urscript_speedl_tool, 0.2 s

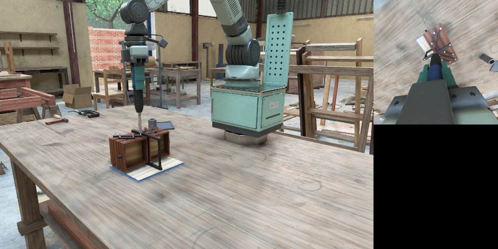R -159 105 894, 0 100 -1, -43 1 90, 31. Camera 389, 0 26 97, 100 1 0

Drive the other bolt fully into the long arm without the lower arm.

speedl(in_tool([0.000, -0.001, 0.006, 0.00, 0.00, 0.00]), a=5)
rq_move(254)
